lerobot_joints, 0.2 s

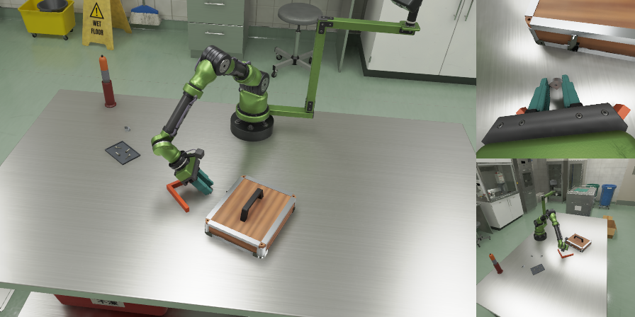R joints 25 47 -12 95 17 87 2, 376 -116 18, -2 65 -76, 100 3 0, 27. Camera 1494 81 1092, -76 -7 -64, -11 99 3
{"j1.pos": 25.3, "j2.pos": 47.3, "j3.pos": -12.1, "j4.pos": 94.8, "j5.pos": 16.8, "j6.pos": 87.2, "j7.pos": 2.0, "grip.pos": 29}

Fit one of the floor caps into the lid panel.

{"j1.pos": 24.3, "j2.pos": 44.9, "j3.pos": -12.4, "j4.pos": 97.0, "j5.pos": 16.5, "j6.pos": 86.5, "j7.pos": 2.4, "grip.pos": 23}
